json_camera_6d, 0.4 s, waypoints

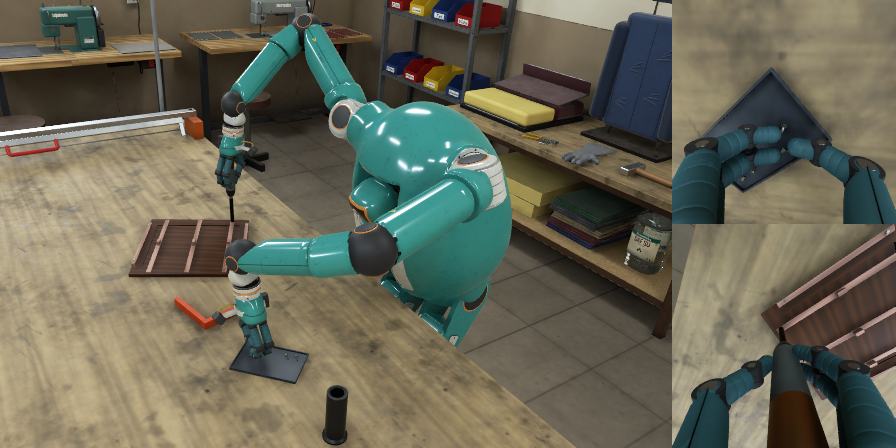R -309 -125 1799, -11 88 45, -43 37 -83, 19, tips 0 -18 143, 12 17 145, -12 19 145. L -175 277 1336, 6 90 43, -52 -34 79, 6, tips 0 12 129, 12 -11 130, -12 -11 131. Base. Camera 890, 5 -88 -47
{"right": {"position": [-0.309, -0.125, 1.799], "rotation": [0.895, 0.289, -0.339, -0.430, 0.366, -0.825], "gripper": 0.019, "thumb": [0.000, -0.018, 0.143], "index": [0.012, 0.017, 0.145], "middle": [-0.012, 0.019, 0.145]}, "left": {"position": [-0.175, 0.277, 1.336], "rotation": [-0.855, 0.271, -0.443, -0.515, -0.340, 0.787], "gripper": 0.006, "thumb": [0.000, 0.012, 0.129], "index": [0.012, -0.011, 0.130], "middle": [-0.012, -0.011, 0.131]}, "base": [0.000, 0.000, 0.000]}

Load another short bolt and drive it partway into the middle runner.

{"right": {"position": [-0.310, -0.115, 1.805], "rotation": [0.898, 0.280, -0.339, -0.426, 0.361, -0.830], "gripper": 0.004, "thumb": [0.000, 0.009, 0.129], "index": [0.012, -0.005, 0.135], "middle": [-0.012, -0.004, 0.136]}, "left": {"position": [-0.175, 0.284, 1.340], "rotation": [-0.854, 0.270, -0.444, -0.516, -0.339, 0.786], "gripper": 0.006, "thumb": [0.000, 0.012, 0.129], "index": [0.012, -0.011, 0.130], "middle": [-0.012, -0.011, 0.130]}, "base": [0.000, 0.000, 0.000]}
